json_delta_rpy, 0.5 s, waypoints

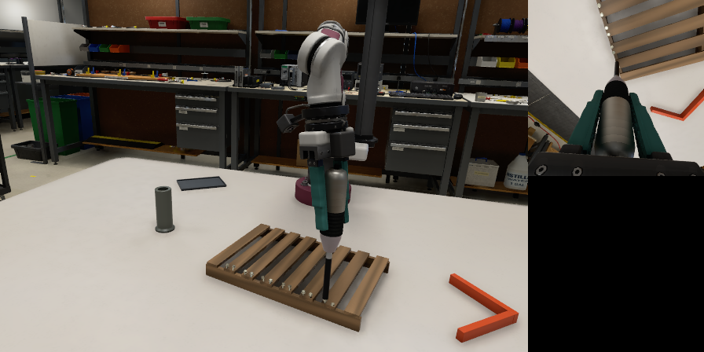R 568 87 184, 11 16 -98, -82 58 0, 36. Camera 1126 136 428, -91 -27 -31, -29 96 3

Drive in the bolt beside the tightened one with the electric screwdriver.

{"arm": {"position": {"x": 0.0, "y": 1.2, "z": -6.3}, "rotation": {"roll": -0.5, "pitch": 0.2, "yaw": 0.0}, "grip": 0.33}}
